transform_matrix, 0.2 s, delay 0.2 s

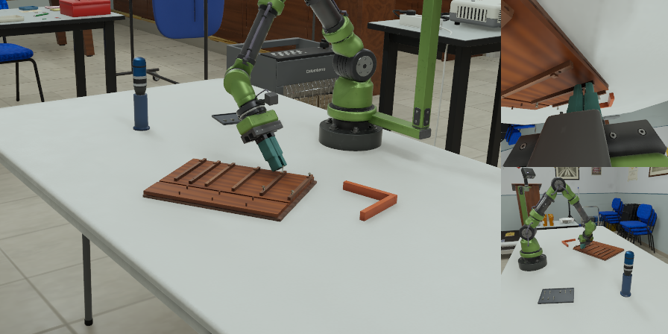R 350 132 41, -13 59 -80, -98 -21 0, 6. Camera 1341 1396 598, -55 -76 -33, -81 58 2
matrix: 0.168 -0.977 -0.127 0.350 -0.782 -0.211 0.587 0.132 -0.600 0.001 -0.800 0.041; gripper: 0.006

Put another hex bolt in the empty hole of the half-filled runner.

matrix: 0.168 -0.977 -0.128 0.349 -0.781 -0.211 0.587 0.132 -0.601 0.001 -0.799 0.039; gripper: 0.000
